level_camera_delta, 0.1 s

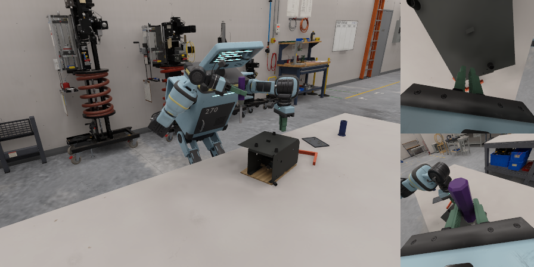R 177 208 1051, 93 38 -3, -3 0 -100, 28. L 393 415 1152, 3 100 1, -21 -1 98, 9. Base. Camera 624, -1 35 94, 100 4 0

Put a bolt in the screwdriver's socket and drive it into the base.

R500499500500500500472 L521501507500472500501 B500500500
